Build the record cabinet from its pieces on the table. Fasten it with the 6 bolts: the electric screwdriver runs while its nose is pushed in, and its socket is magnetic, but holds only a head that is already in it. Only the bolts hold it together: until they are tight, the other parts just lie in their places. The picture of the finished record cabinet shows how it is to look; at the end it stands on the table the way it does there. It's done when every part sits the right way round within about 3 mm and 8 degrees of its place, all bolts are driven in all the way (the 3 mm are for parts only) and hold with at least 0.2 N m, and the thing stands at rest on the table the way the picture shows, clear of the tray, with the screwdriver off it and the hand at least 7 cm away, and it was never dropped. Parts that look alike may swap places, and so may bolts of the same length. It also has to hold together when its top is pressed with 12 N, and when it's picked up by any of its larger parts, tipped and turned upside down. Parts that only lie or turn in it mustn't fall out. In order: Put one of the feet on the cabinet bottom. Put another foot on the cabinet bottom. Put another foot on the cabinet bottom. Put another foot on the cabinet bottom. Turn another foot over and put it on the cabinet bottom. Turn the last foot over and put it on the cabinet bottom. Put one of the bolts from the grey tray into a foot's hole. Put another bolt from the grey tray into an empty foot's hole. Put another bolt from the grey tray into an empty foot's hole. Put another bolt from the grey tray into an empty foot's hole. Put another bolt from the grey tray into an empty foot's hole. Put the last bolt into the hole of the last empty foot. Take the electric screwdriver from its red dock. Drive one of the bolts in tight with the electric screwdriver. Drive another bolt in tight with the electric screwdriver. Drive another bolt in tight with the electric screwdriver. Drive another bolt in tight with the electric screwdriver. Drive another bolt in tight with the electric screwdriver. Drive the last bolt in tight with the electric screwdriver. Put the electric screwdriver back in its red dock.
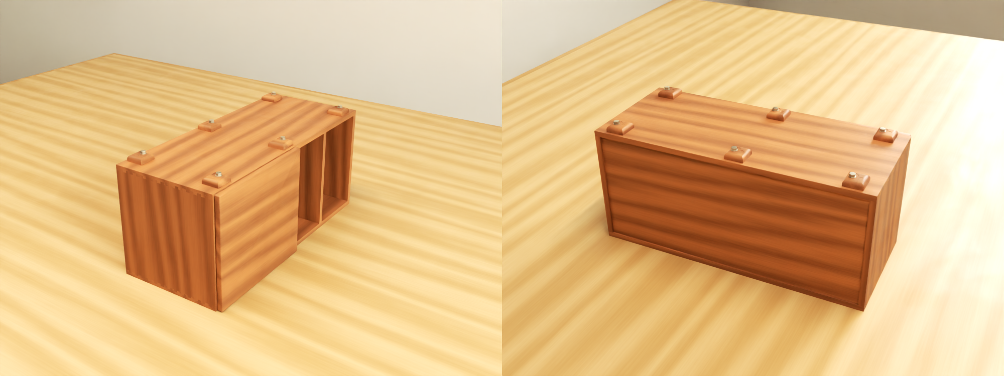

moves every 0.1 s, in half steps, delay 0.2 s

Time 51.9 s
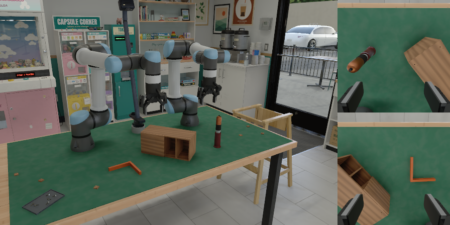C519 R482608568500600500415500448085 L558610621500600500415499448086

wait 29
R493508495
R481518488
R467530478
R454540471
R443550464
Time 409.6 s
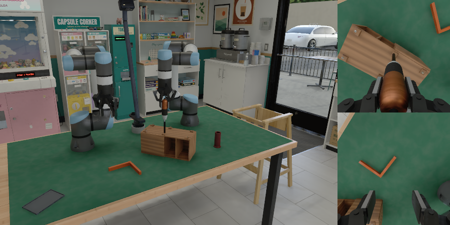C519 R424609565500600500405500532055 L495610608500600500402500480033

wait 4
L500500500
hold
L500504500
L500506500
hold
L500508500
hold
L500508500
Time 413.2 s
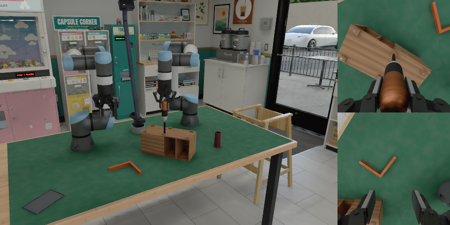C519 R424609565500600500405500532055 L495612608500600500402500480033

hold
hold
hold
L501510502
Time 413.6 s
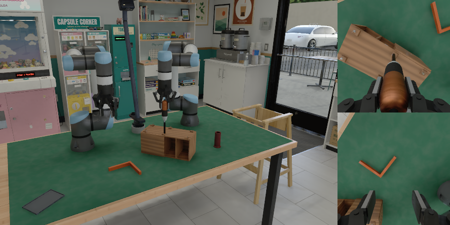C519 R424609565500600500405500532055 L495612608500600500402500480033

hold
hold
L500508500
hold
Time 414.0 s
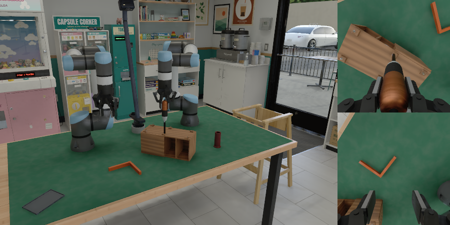C519 R424609565500600500405500532055 L495612608500600500402500480033

hold
hold
L500510500
hold
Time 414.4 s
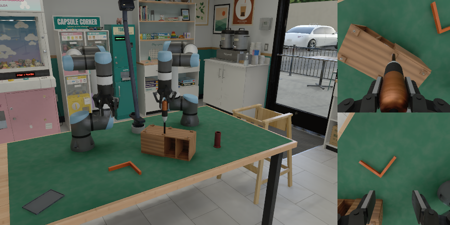C519 R424609565500600500405500532055 L495612608500600500402500480033

hold
hold
hold
L500510500
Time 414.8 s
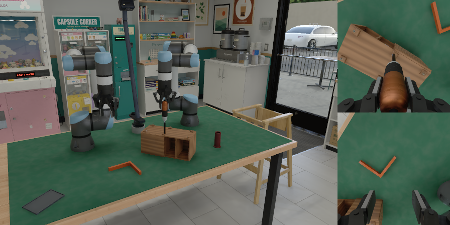C519 R424609565500600500405500532055 L495612608500600500402500480033

hold
hold
hold
hold
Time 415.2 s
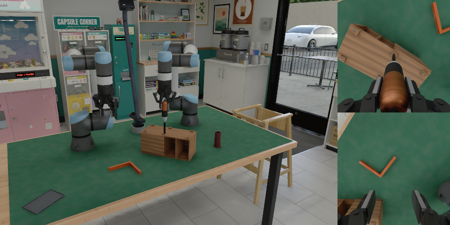C519 R424609565500600500405500532055 L495612608500600500402500480033

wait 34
L501504502500496500500
L501496502500492500500
L500486500500492500500
L498478501
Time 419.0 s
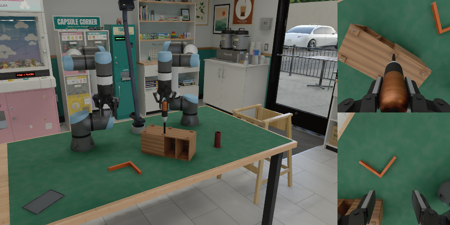C519 R424609565500600500405500532055 L495612608500600500402500479033

L482460505500500500500
L460452511498502501500
L436460520500504500500
L416470527500504500500
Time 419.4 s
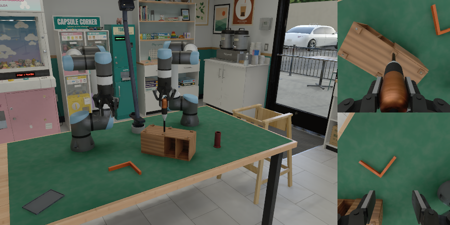C519 R424609565500600500405500532055 L494607608499600500403499476033

L414484526500504500500
L422496524
L439510518501502502500
L453516515
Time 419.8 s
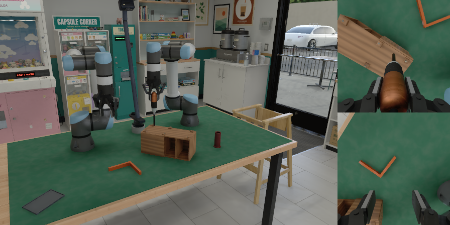C519 R424609565500600500405500532055 L478601613500600499402500479033

L475520509501502502500
L490518503
L497510499
L500502500
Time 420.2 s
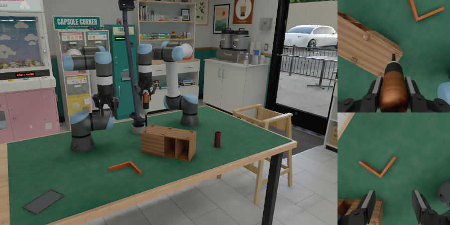C519 R424609565500600500405500532055 L467604617500600500402500480033

hold
hold
hold
hold
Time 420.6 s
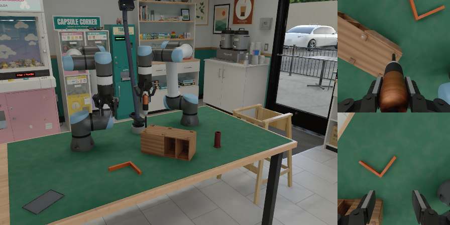C519 R424609565500600500405500532055 L467606617499600500402499480033

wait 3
L500500500
L499504503
L498506505
L499506507
L498504505
L498504505
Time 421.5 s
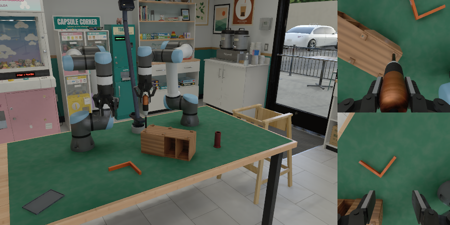C519 R424609565500600500405500532055 L467607617499600500402499480033

L500504504
L501504502
L500504500
hold
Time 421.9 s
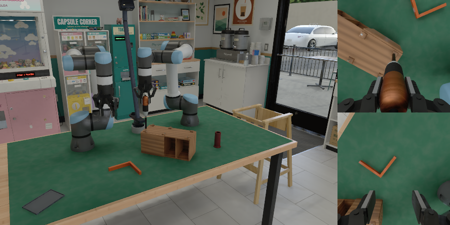C519 R424609565500600500405500532055 L467608618499600500402499480033

L500502500
hold
L500502500
hold
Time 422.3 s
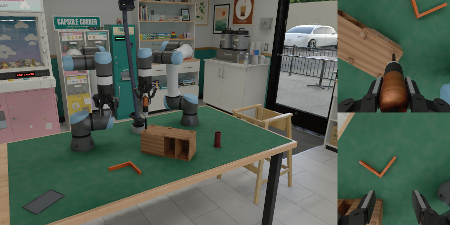C519 R424609565500600500405500532055 L467609618499600500402499480033

L500502500
L500504500
L500498500
hold
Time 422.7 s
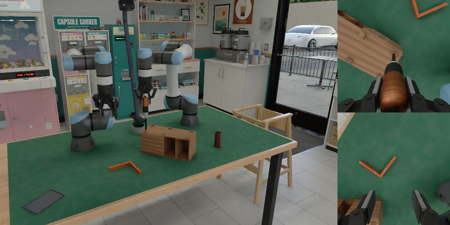C519 R424609565500600500405500532055 L467610618499600500402499480033

hold
hold
hold
hold
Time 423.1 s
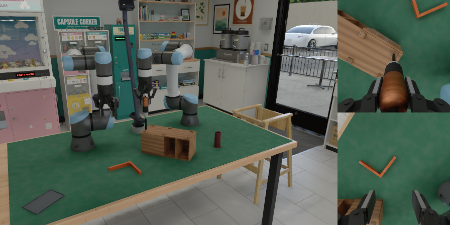C519 R424609565500600500405500532055 L467610618499600500402499480033

hold
hold
hold
L501500497
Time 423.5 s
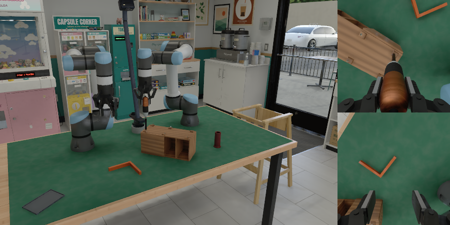C519 R424609565500600500405500532055 L467610618499600500402499480033

L501502497
L500504500
L500506500
L500508500
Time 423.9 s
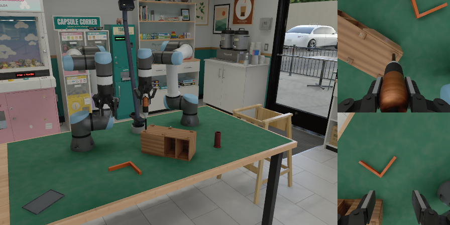C519 R424609565500600500405500532055 L467610618499600500402499480033

hold
hold
hold
L500504500
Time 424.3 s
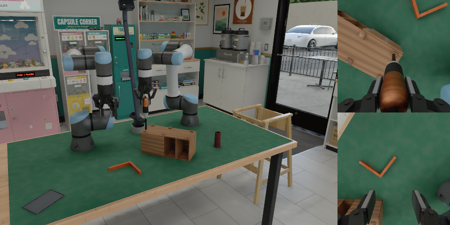C519 R424609565500600500405500532055 L467610618499600500402499480033

hold
hold
L500506500
hold
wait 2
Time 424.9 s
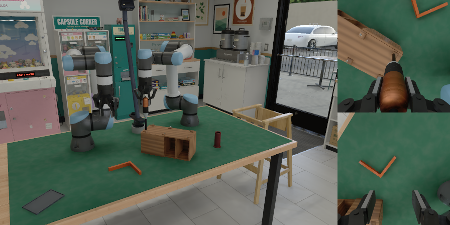C519 R424609565500600500405500532055 L467610618499600500402499480033

hold
L500506500
hold
L500508500
hold
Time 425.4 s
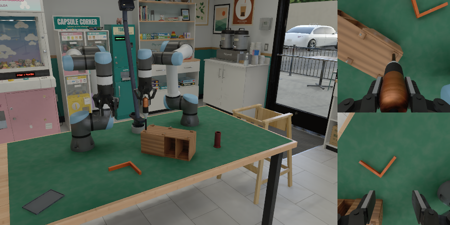C519 R424609565500600500405500532055 L467611618499600500402499480033

L500508500
hold
hold
hold
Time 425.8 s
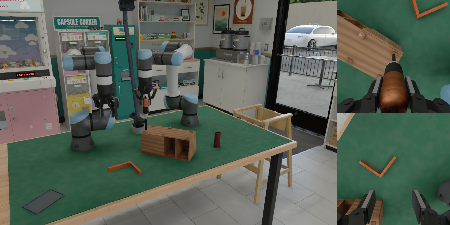C519 R424609565500600500405500532055 L467611618499600500402499480033

L500508500
hold
hold
hold
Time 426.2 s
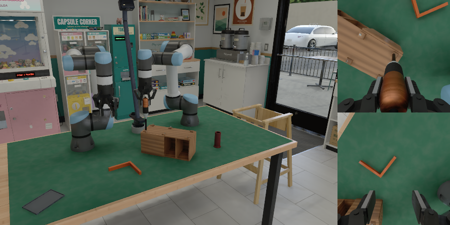C519 R424609565500600500405500532055 L467611618499600500402499480033

L500508500
hold
hold
L500508500
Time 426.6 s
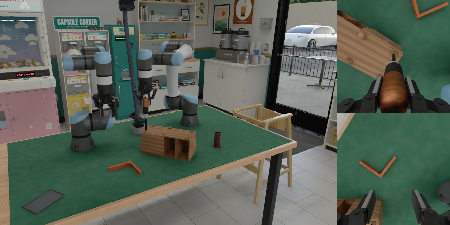C519 R424609565500600500405500532055 L467611618499600500402499480033

hold
hold
L500508500
hold
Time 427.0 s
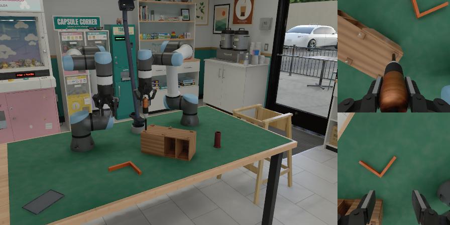C519 R424609565500600500405500532055 L467611618499600500402499480033

hold
L500508500
hold
L500508500
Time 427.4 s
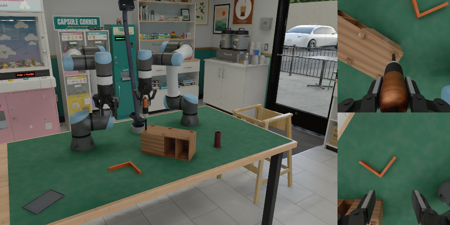C519 R424609565500600500405500532055 L467611618499600500402499480033

hold
L500508500
hold
L500508500
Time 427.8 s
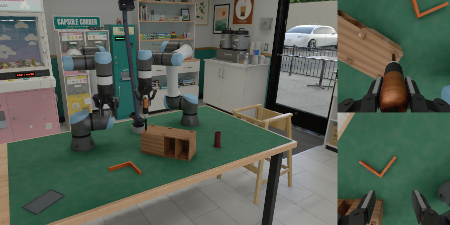C519 R424609565500600500405500532055 L467612618499600500402499480033

hold
hold
L501508502
hold
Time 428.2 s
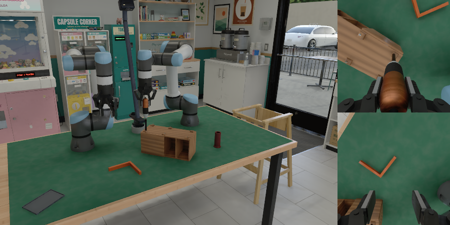C519 R424609565500600500405500532055 L467612618499600500402499480033

L500508500
hold
L500510500
hold
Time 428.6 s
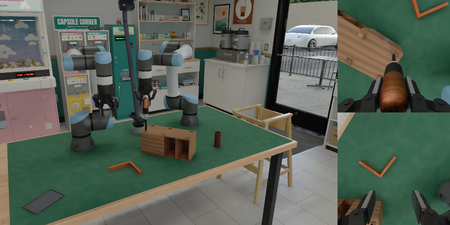C519 R424609565500600500405500532055 L467612618499600500402499480033

hold
hold
hold
hold
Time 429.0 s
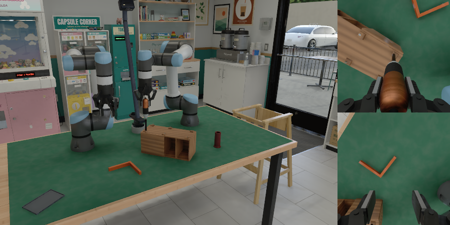C519 R424609565500600500405500532055 L467612618499600500402499480033

L500508500
L500510500
hold
hold
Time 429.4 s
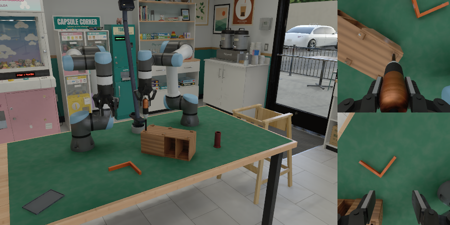C519 R424609565500600500405500532055 L467612618499600500402499480033

hold
hold
hold
L500510500
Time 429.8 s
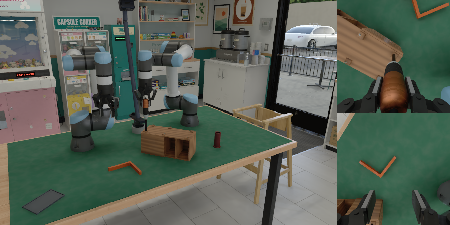C519 R424609565500600500405500532055 L467612618499600500402499479034

hold
hold
hold
hold
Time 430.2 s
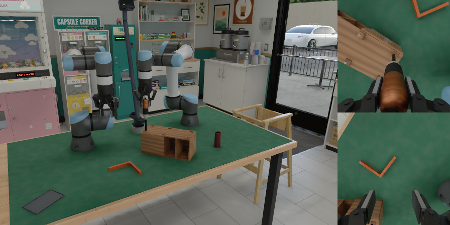C519 R424609565500600500405500532055 L467612618499600500402499480034

hold
hold
hold
hold
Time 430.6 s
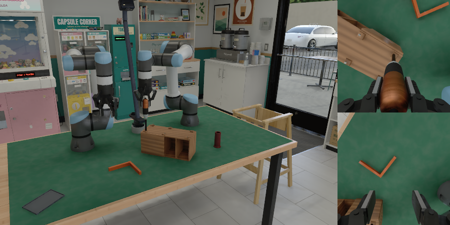C519 R424609565500600500405500532055 L467612618499600500402499480034

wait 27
L500504500500496500500
L500498500500492500500
L500488500
L499480503500496500500
L505468513
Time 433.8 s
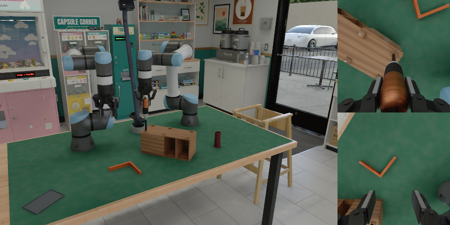C519 R424609565500600500405500532055 L467611618499600500403499477034

L510458526499502498500
L521460545499504498500
L527470563500504500500
L530482568
